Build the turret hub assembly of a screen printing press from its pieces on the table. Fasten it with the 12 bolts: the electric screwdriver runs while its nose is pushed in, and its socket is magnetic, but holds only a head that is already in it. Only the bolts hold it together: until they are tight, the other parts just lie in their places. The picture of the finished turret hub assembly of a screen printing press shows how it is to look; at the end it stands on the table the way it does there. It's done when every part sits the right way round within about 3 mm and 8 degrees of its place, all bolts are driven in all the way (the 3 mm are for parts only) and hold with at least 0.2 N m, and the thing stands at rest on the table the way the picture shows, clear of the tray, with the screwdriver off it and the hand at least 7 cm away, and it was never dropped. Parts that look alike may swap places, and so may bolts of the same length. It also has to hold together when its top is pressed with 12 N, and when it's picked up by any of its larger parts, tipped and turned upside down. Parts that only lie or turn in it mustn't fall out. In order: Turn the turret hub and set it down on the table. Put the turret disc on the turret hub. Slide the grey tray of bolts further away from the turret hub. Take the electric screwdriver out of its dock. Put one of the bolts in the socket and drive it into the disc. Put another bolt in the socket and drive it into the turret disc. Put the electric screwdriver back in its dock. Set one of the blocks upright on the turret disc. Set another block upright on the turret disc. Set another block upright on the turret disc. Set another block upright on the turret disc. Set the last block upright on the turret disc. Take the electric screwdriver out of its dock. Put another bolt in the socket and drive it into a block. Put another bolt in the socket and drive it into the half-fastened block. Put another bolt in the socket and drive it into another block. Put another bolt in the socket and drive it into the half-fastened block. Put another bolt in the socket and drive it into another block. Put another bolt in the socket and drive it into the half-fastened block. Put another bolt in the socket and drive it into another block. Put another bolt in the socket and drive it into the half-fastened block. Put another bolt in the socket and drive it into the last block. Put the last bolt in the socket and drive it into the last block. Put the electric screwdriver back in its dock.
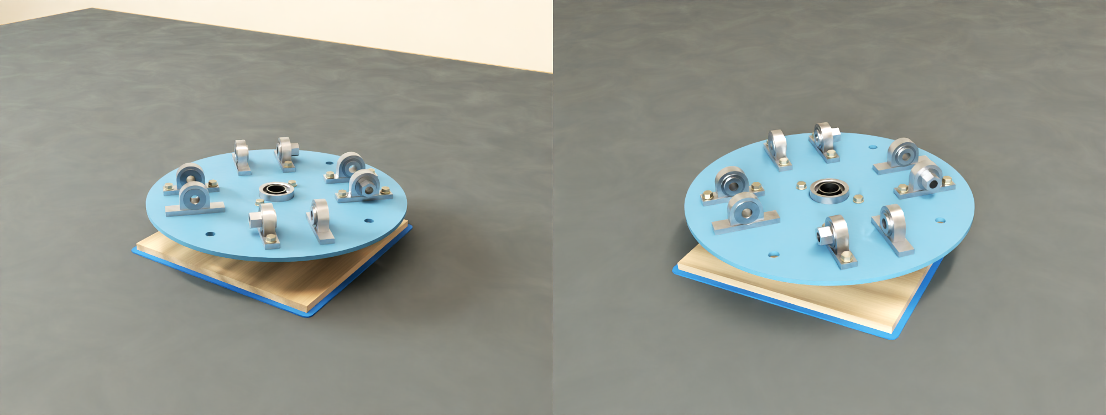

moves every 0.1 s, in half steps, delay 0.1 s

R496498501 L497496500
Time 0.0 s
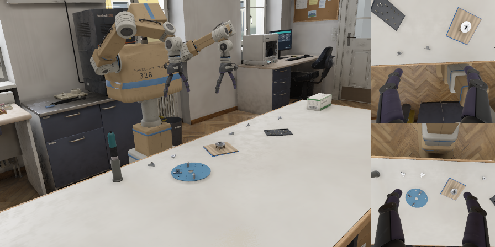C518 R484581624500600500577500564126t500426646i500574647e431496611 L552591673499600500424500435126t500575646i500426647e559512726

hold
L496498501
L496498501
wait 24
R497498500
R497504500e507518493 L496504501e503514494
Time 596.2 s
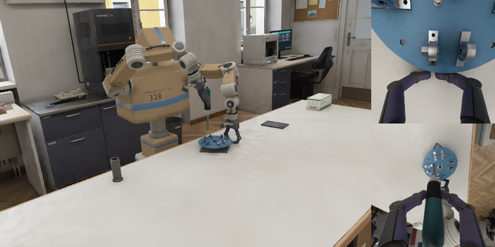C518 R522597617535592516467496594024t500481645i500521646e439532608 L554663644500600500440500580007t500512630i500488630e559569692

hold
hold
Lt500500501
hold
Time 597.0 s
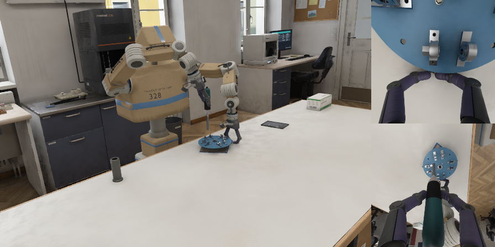C518 R522597617535592516467496594024t500481645i500521646e439532607 L555663644500600500439500579007t500511629i500488630e559569692

Lt500500501
Lt500496501i500505501
Li500505500
Rt500528486 L497500503t500496500i500505500
Li500502500
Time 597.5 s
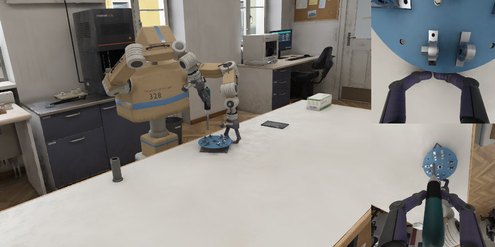C518 R521597617535592516467496594024t500481645i500521646e439532607 L554663644500600500439500579000t500508630i500492631e559568692

Lt500499499i500503499
Lt500498498i500504497
L499498501
L497494503i500504498
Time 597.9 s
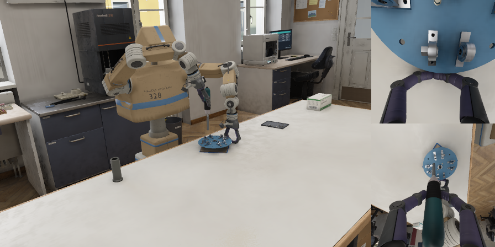C518 R522597617535592516467496594024t500481645i500521646e439532607 L554663644500600500439500579000t500507629i500493630e559569692

L497490503
L499486501
L499482501
L499480501
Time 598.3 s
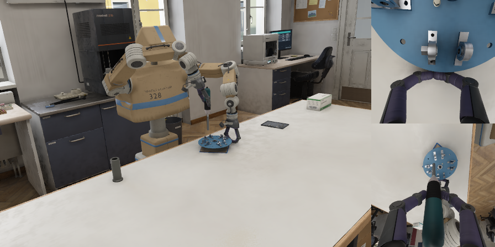C518 R522597617535592516467496594024t500481645i500521646e439532607 L554662644500600500439500579000t500507629i500494630e559568693

L497486503
L497492503
hold
hold
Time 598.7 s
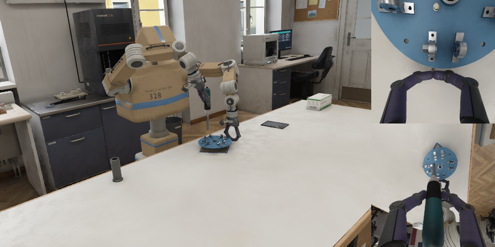C518 R522597617535592516467496594024t500481645i500521646e439532607 L554659644500600500439500579000t500507629i500494630e559566693

hold
hold
hold
hold
hold
hold
hold
Li500504498
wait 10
Lt500498499
hold
hold
hold
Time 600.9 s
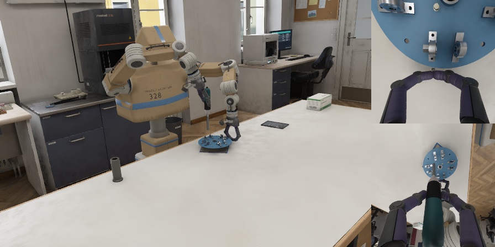C518 R522597617535592516467496594024t500481645i500521646e439532607 L554659644500600500439500579000t500507629i500494630e559566693

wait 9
L499492501
L500478503
L501464504
L503456506
L503454506
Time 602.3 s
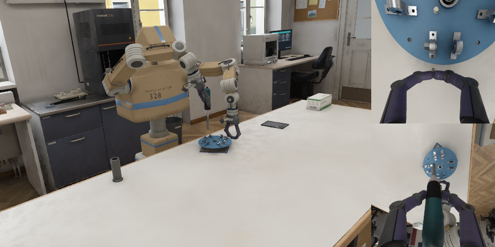C518 R522597617535592516467496594024t500481645i500521646e439532607 L555656644500600500439500579000t500507629i500494630e560564694

L504450504
L503452506501502499500
L500456506e492470500
L500462503500500500500
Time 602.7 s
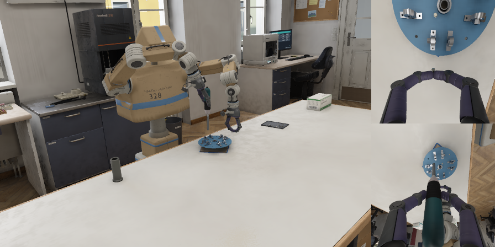C518 R522597617535592516467496594024t500481645i500521646e439532607 L556646645500600500439500579000t500507629i500494630e560558696

L500472503e492476500
L498482504
L497490503
hold
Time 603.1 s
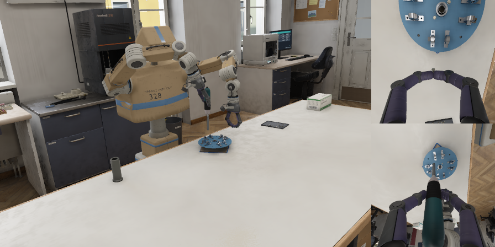C518 R522597617535592516467496594024t500481645i500521646e439532608 L556640646500600500439500579000t500507629i500494630e559553697

hold
hold
hold
B500502500
B500511500
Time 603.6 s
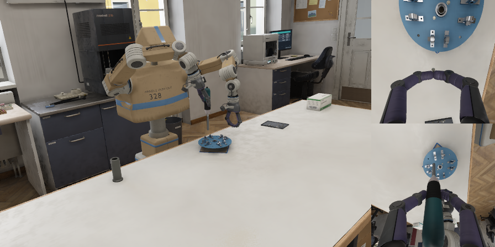C518 R522597617535592516467496594024t500481645i500521646e439532608 L556640646500600500439500579000t500507629i500494630e559552697

B500524500
B500537500
B501548500
B501556500
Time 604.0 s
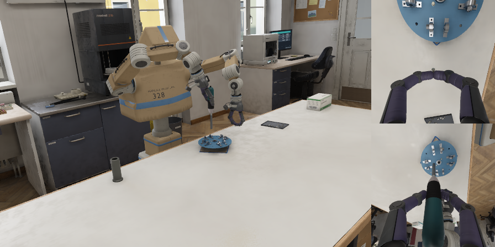C518 R528597623536592516467496594024t500481645i500521646e447532614 L563640651501600500439500579000t500507629i500494630e567553703

B501561500
B501561500
B501560500
B500556500
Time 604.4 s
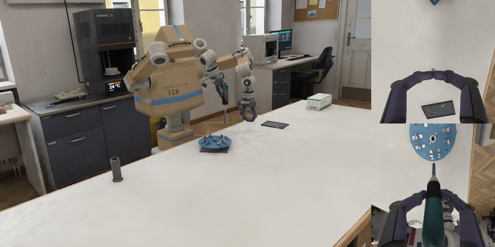C518 R549597639535592516467496594024t500481645i500521646e466532629 L583640668500600500439500579000t500507629i500494630e586553719

B500546501
B500538501
B500523500
B500510500
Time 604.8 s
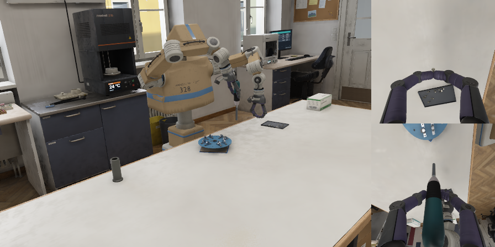C518 R565597653535592516467496594024t500481645i500521646e482532642 L600640681500600500439500579000t500507629i500494630e602552732

hold
hold
hold
hold
